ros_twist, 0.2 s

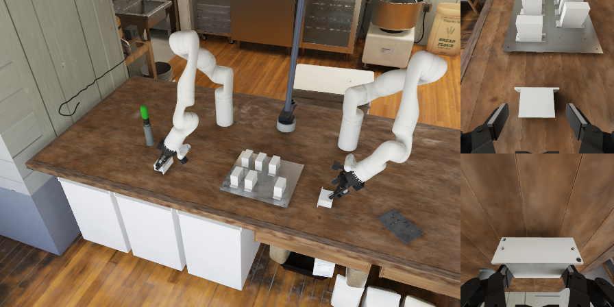R 530 -456 47, 0 -50 -87, 100 0 -1, 65. L 480 319 75, 0 -60 -80, -100 0 0, 85. Camera 1689 368 1190, -72 -30 -62, -36 93 -3

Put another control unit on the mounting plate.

right_twist: {linear: {x: 0.000, y: 0.002, z: -0.039}, angular: {x: 0.00, y: 0.00, z: 0.00}}
right_gripper: {position: 0.056}
left_twist: {linear: {x: 0.000, y: -0.001, z: 0.000}, angular: {x: 0.00, y: 0.00, z: 0.00}}
left_gripper: {position: 0.085}
